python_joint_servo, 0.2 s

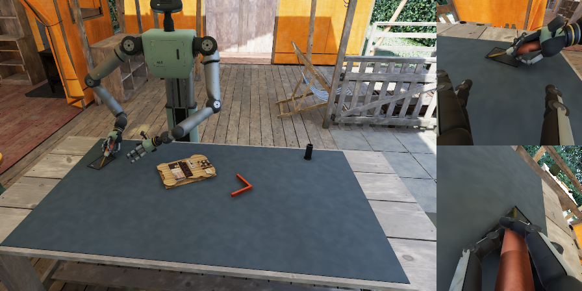R joints 17 58 -108 95 71 -29 109, 388 -372 46, 87 -9 -48, 26 -75 61, 26, tips 0 -14 144, 23 -8 144, 0 29 147, -23 -2 145. L joints 25 12 -61 71 -39 4 102, 413 -194 86, 0 -91 -42, -100 0 0, 126, tips 0 76 145, 23 -102 130, 0 -74 147, -23 -102 129. Torso joints 870. Base. Camera 1807 441 987, -85 -7 -52, -8 100 0
right.servo_j([0.303, 1.010, -1.877, 1.661, 1.241, -0.510, 1.901])
right.gripper.move(0.026)
right.move_thumb(0.000, -0.014, 0.144)
right.move_index(0.023, -0.008, 0.144)
right.move_middle(0.000, 0.029, 0.147)
right.move_ring(-0.023, -0.002, 0.145)
left.servo_j([0.430, 0.211, -1.058, 1.247, -0.679, 0.063, 1.788])
left.gripper.move(0.126)
left.move_thumb(0.000, 0.076, 0.145)
left.move_index(0.023, -0.102, 0.130)
left.move_middle(0.000, -0.074, 0.147)
left.move_ring(-0.023, -0.102, 0.129)
torso.move(0.870)
base.move(0.000, 0.000, 0.000)

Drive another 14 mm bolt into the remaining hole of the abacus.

right.servo_j([0.309, 1.003, -1.884, 1.655, 1.247, -0.521, 1.742])
right.gripper.move(0.011)
right.move_thumb(0.000, 0.009, 0.132)
right.move_index(0.023, -0.009, 0.143)
right.move_middle(0.000, -0.003, 0.135)
right.move_ring(-0.023, -0.005, 0.144)
left.move_index(0.023, -0.103, 0.128)
